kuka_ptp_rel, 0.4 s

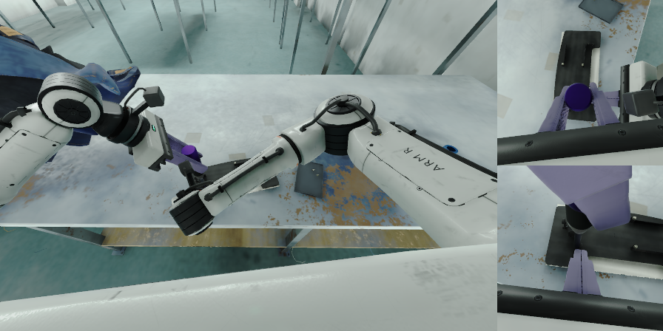R joints 81 -5 -111 104 42 -85 112, 403 96 34, 57 7 -82, 13 -99 0, 0. L joints 53 46 -46 121 79 -85 -7, 429 98 167, 18 -47 -86, -94 -35 0, 37. Torso joints 329. Base. Head -6 54. Camera 142 -8 529, 59 -6 -81, -10 -99 0

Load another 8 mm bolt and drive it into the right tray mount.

R: GRIP(0.1)
L: GRIP(1.0)
